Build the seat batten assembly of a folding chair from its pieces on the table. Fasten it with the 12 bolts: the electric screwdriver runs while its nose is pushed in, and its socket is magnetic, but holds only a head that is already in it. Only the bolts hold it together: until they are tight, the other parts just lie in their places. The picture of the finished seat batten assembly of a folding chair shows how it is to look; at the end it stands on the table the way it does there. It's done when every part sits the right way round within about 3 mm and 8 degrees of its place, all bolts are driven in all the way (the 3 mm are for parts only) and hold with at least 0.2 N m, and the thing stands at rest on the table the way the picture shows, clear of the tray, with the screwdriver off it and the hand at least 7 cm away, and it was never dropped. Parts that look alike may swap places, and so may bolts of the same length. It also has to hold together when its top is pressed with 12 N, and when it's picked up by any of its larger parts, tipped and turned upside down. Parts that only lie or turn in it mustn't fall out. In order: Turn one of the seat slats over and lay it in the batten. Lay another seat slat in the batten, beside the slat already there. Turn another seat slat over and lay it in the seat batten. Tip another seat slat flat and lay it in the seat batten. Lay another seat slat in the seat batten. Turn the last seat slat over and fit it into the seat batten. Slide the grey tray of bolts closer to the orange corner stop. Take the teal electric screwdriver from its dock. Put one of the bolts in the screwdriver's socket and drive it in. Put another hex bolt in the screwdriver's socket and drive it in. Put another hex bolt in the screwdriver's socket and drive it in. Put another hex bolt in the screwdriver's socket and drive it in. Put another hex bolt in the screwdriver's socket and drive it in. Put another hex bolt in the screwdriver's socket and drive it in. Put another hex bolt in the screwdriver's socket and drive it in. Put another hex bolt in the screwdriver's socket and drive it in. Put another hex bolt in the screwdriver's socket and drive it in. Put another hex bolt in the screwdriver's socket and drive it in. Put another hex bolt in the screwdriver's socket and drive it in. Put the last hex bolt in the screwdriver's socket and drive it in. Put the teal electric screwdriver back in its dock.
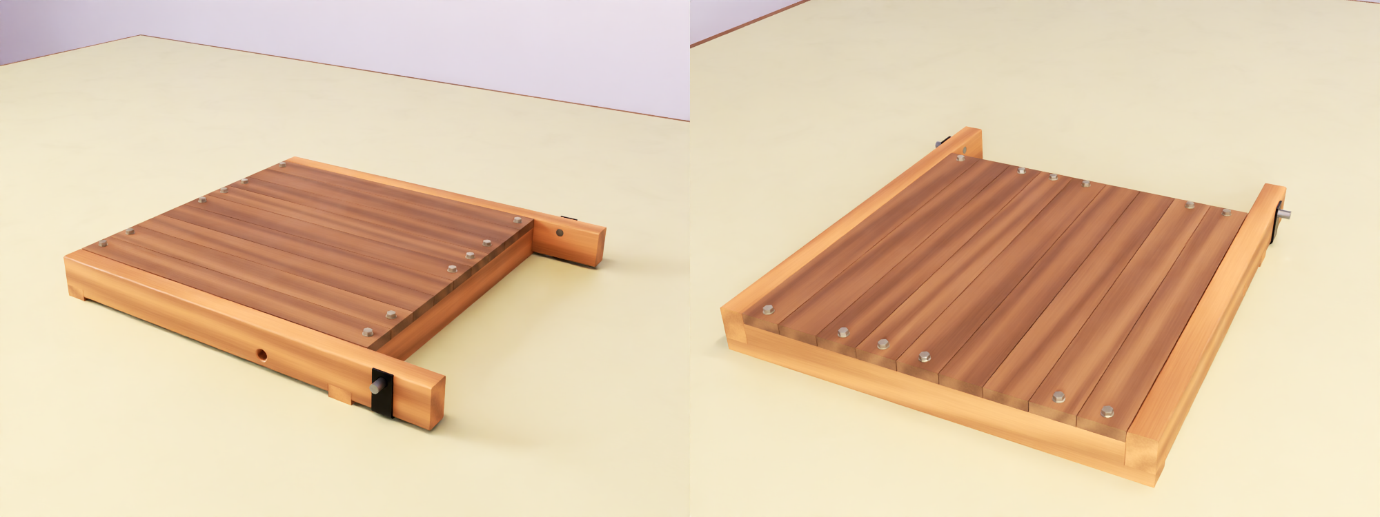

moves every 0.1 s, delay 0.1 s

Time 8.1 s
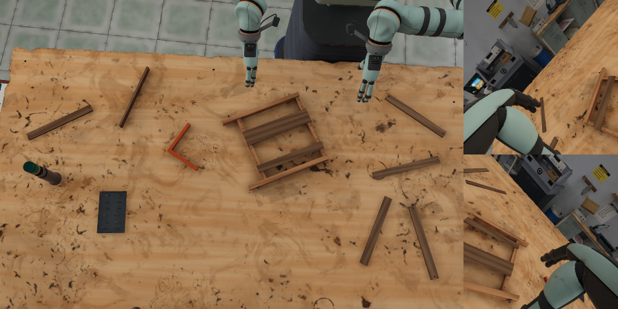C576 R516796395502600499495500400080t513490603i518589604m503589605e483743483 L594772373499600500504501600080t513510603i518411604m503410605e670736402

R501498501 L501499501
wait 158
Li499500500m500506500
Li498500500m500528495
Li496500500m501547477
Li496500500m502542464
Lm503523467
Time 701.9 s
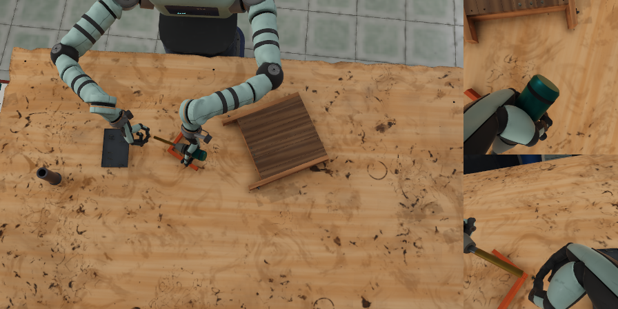C576 R432839353577562518474556421000t515533590i516543591m506536558e360819418 L464830328456539419472408471000t515456599i520455604m504466600e533807396

R506496500
hold
R502498501
R502499501
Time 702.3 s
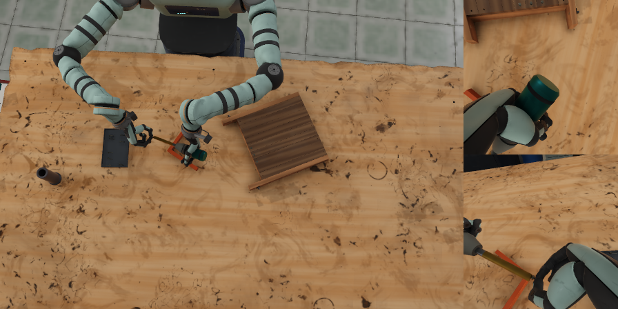C576 R434838353576562518473556421000t515533590i516543591m506536558e361819418 L464830328456539419472408471000t515456599i520455604m504466600e533807396

R502499501
R502499502
R502499502
R502499502
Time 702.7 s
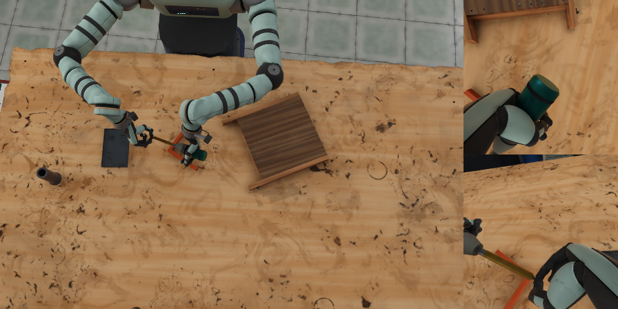C576 R435838353576562518473556421000t515533590i516543591m506536558e362819417 L464830327456539419472408471000t515456599i520455604m504466600e533807396

R502499502
R502499502
R502499502
R501499502500499501500
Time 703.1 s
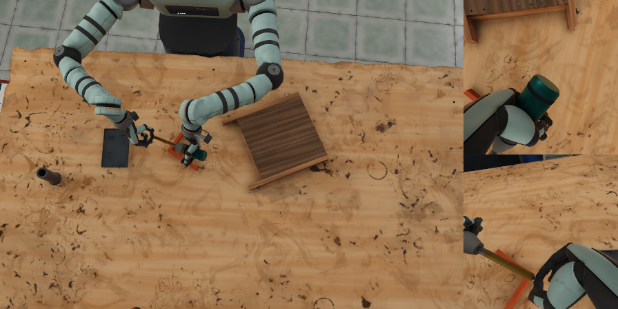C576 R435839353576562518473556421000t515533590i516543591m506536558e362819417 L464830328456539419472408471000t515456599i520456604m504466600e533807396

R501498501500497504500
R501497500501496506500
R501496500502495508500
R500496499503494510500
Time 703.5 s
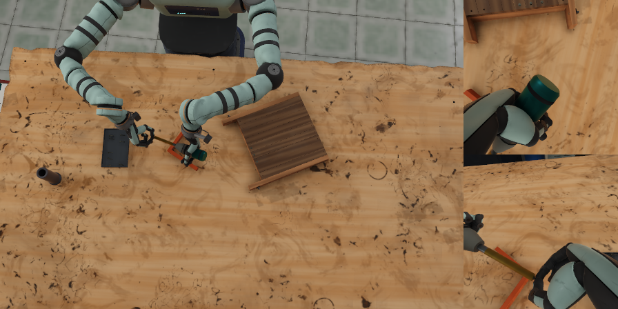C576 R435839353570568524473555421000t515533590i516543591m506536558e364817415 L464830328456539419472408471000t514456599i520456604m504466600e533807396

R501495499503493510500
R501496500503493510500
R501497501502494509500
R501496500501495508500
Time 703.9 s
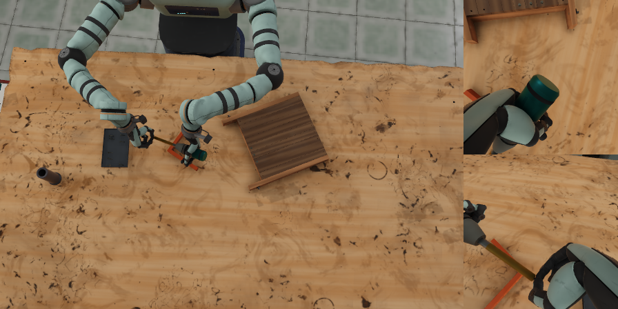C576 R435838352558575533474555421000t515533590i516544592m506536558e370812411 L464830327456539419472408471000t514456599i520456604m504466600e533807396

R501496500501496507500
R501497500502496507500
R501497501502496506500
R501497501501497504500
